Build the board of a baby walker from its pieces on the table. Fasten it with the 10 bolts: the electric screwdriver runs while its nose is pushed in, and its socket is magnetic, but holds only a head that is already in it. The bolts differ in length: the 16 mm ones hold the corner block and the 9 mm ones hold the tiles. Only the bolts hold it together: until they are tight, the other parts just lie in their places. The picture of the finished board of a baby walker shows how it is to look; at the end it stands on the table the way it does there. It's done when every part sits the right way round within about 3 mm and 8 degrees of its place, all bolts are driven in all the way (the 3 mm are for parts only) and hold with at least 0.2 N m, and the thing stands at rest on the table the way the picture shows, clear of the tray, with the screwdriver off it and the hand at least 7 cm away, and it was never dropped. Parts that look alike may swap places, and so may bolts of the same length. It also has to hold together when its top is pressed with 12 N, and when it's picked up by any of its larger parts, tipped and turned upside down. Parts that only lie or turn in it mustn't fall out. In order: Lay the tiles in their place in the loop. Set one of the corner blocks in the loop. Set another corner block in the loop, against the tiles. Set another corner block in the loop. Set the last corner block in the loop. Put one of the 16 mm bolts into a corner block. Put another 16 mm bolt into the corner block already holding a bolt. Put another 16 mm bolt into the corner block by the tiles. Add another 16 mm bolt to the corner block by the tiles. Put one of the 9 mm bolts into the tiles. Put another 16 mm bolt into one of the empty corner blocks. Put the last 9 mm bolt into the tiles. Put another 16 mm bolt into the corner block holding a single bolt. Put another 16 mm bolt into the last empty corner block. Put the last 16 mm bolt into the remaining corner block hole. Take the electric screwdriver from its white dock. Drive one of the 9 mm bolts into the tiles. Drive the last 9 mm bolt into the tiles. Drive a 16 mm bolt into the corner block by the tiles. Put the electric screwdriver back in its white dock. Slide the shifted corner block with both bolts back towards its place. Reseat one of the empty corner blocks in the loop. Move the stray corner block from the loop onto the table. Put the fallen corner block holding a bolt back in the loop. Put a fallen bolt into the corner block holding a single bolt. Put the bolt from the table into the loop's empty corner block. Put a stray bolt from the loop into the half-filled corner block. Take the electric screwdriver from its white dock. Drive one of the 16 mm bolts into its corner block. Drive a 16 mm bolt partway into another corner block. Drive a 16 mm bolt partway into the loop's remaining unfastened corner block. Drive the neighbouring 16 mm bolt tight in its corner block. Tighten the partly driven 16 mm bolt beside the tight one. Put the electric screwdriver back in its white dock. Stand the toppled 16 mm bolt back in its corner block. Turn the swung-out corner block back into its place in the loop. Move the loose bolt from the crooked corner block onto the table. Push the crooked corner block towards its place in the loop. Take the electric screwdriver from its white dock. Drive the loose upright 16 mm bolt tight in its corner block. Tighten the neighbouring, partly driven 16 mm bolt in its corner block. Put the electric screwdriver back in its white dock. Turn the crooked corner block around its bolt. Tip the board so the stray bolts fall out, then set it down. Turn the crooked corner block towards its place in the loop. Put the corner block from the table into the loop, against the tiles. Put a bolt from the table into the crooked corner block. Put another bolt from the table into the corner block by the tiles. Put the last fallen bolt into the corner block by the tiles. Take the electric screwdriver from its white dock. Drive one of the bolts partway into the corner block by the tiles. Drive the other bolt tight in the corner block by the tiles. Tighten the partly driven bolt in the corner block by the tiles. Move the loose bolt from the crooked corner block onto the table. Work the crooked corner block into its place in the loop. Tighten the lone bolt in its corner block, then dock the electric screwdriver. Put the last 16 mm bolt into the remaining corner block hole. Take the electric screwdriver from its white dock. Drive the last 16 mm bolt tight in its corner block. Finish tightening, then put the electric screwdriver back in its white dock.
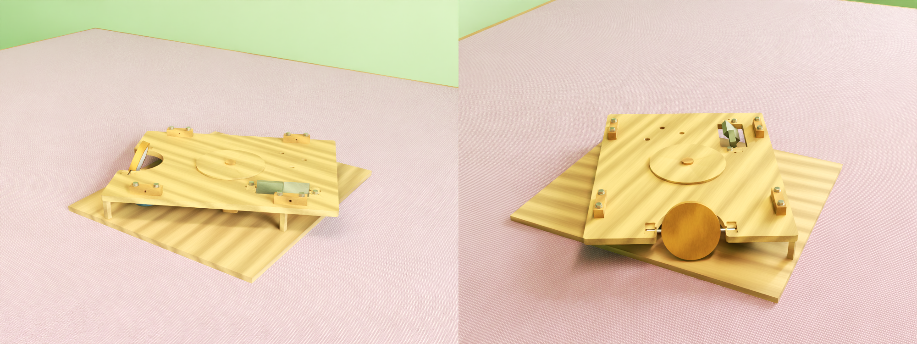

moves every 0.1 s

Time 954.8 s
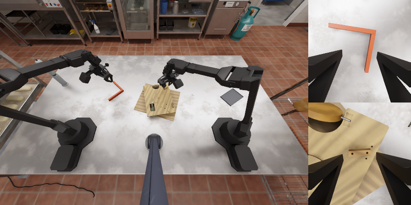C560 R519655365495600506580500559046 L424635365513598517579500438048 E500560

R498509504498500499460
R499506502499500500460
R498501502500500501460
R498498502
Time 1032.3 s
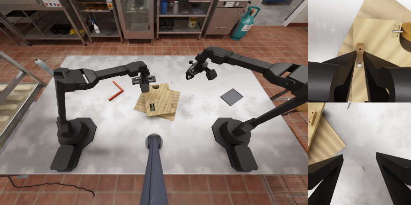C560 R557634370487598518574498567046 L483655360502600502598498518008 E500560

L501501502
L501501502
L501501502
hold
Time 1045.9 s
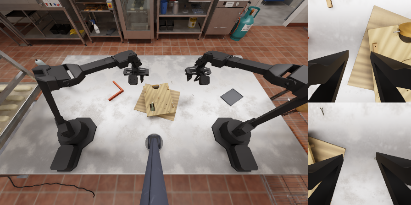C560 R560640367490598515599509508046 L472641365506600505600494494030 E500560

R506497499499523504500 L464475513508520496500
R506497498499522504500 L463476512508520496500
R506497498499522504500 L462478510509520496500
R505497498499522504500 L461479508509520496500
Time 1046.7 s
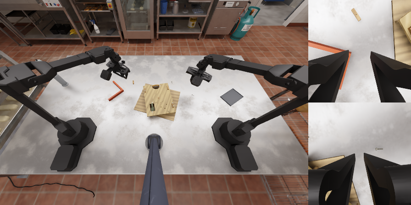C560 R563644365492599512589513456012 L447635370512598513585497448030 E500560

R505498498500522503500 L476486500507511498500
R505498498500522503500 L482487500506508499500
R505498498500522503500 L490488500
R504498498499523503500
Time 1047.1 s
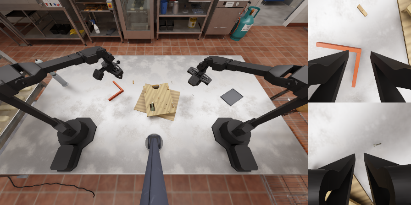C560 R565646363493599511574512434012 L440634370513598516579499439030 E500560

R505498498499523503500 L498489501503501498500
R505498498500523503500
R505499497500523503500
R505498497500523503500
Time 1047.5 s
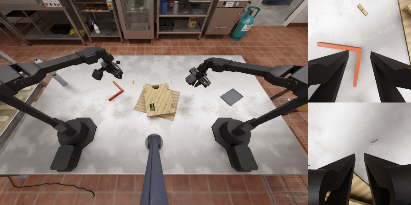C560 R566648362494599509554511416012 L440634370513598516578500438030 E500560

R505497497500522503500
R505497497500522503500
R505498497500522502500
R504498496500523502500
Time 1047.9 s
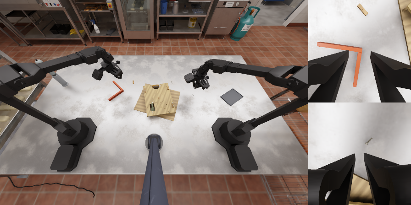C560 R568650360495600508530509405012 L440634370513598516578500438030 E500560

R505498497500523502500
R505498497500522502500
R505498498501522502500
R505499498501522502500
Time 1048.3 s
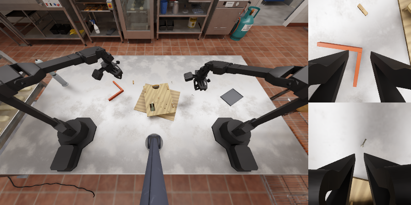C560 R570652359497600506504507400012 L440634370513598516578500438030 E500560

R505499498501521502500
R505499498501520502500
R505502497500519502500
R504508497499518501500
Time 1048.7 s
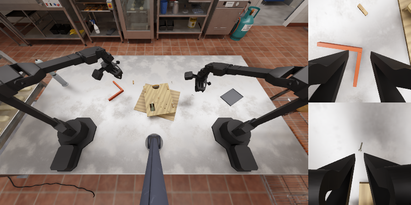C560 R571654357498600505480505402012 L440634370513598516578500438030 E500560

R503514497499516501500
R503520498499513500500
R502521499499509500500
R502519500
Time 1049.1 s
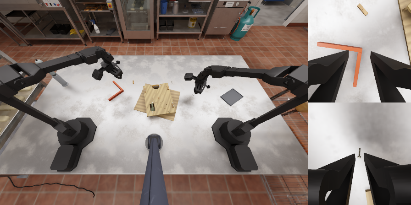C560 R572660356498600504465503406012 L440634370513598516578500438030 E500560

R501513500
hold
hold
hold
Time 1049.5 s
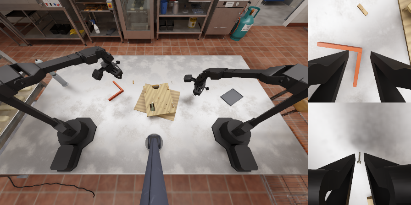C560 R572663356498600504463503407012 L440634370513598516578500438030 E500560

hold
hold
hold
hold
R500499501
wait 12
R500499501501502501500
R500500501501505501500
R500501501501507501500
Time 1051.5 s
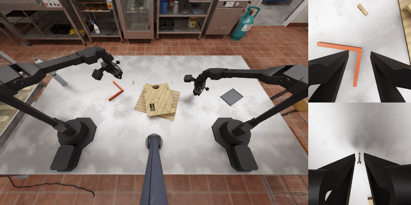C560 R572663356498600504461503408012 L440634370513598516579500438030 E500560

R499501501501508501500
R499501501501506501500
hold
hold
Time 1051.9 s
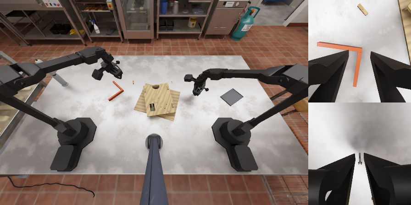C560 R572664356498600505455503411012 L440634370513598516579500438030 E500560

R499502500
R500504501
R500506501
R500506501
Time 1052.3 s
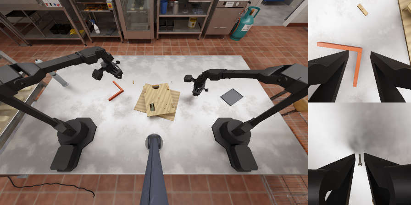C560 R572665356498600505455503411012 L440634370513598516579500438030 E500560

R500506501
R500505501
R500504500
R500503500
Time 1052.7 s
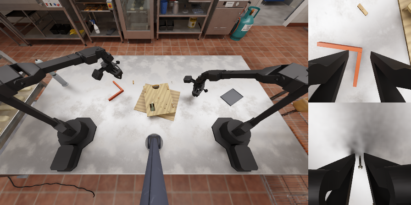C560 R572667356498600505455503411012 L440634370513598516579500438030 E500560

R500503500
hold
hold
R499502500500500500488
hold
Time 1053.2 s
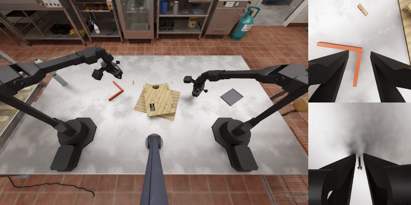C560 R572667356498600505455503411005 L440634370513598516579500438030 E500560

R500501501
hold
hold
hold
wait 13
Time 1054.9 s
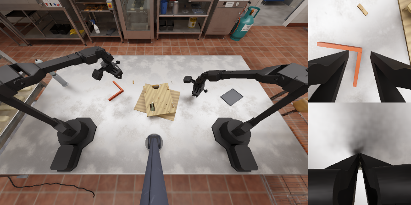C560 R572667356498600505455503411002 L440634370513598516579500438030 E500560

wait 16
R499496502501500501500
R497485504502500502500
R493472505503499503500 L503490503
R487460507502497506500 L509491506504501498500
R478456508502494509500 L519491509505502497500
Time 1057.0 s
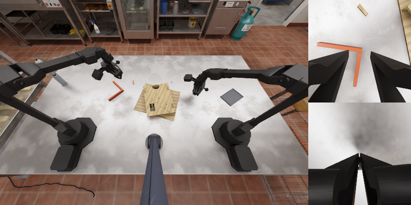C560 R571662356496600504457502410002 L440634370514598517578500438030 E500560

R469466507499490513500 L531490514507503495500
R463476507498488515500 L542489516508504494500
R458483508499486518500 L551486517510505492500
R456488509500487519500 L559483516511506491485
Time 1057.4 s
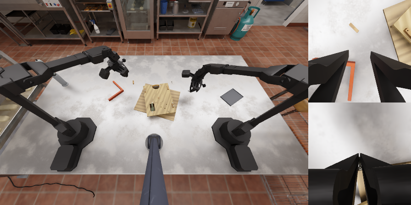C560 R560656357480598499472494404002 L452633374520595523576500435030 E500560

R456489511501487519500 L564482515511507490500
R456488514502488520500 L567482512511507489500
R455487516503489520500 L567483509511507489500
R456485517504490520500 L567482506510507488500
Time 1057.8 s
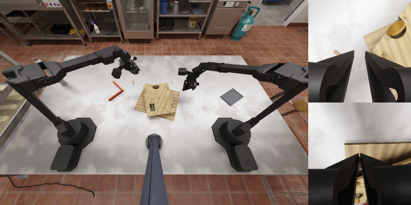C560 R547654360461592495489490401002 L472630377531590530571500429015 E500560

R456482519506490520500 L567482503510507488500
R458480519507490521500 L568481500509507488500
R459478520509491521500 L568482496509507487500
R460477521509492521500 L567483493509507488500
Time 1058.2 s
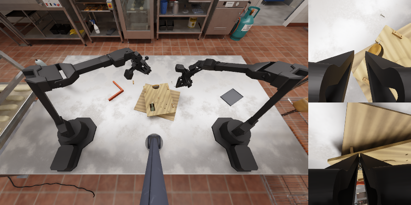C560 R535650364443582495504496400002 L493628377543584534565498424015 E500560

R461476523510493520500 L565486492508507488500
R463475525511494520500 L558489494507506489500
R465474526513495520500 L547494498505504491500
R468474525513496519500 L534497503504502493500
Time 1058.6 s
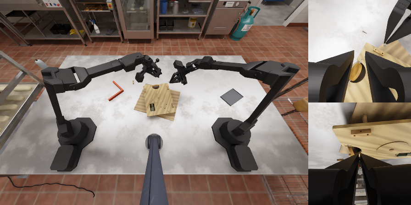C560 R524645370428570497513509401002 L510628374552578536559497420015 E500560

R472475524512497517500 L523499506
R476477522511498515500 L514497506
R480479520510499513500 L509494505
R484481518509500511500 L506490503
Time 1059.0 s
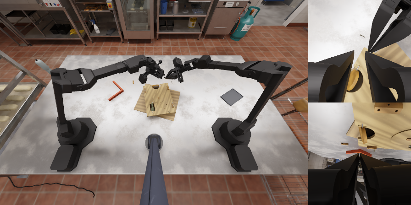C560 R517641375419558501514522404002 L513631376553577536559497419015 E500560

R488482515507501509500
R491484513505501507500
hold
R496489508503501503500
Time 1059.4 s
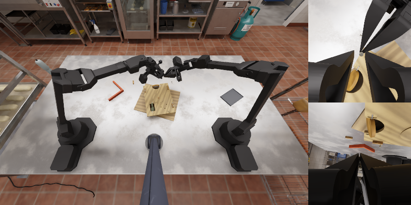C560 R515639377416554503513526404002 L513631376553577536559497419015 E500560

hold
hold
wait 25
L504489502
L505490503
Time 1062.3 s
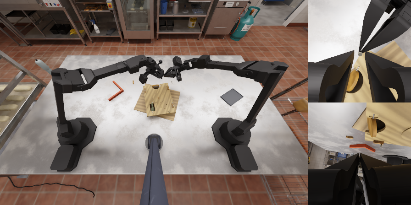C560 R515639378416554504513527404002 L513631376553577536559497419015 E500560

L506492503
L508492503
L508491502
L507491502
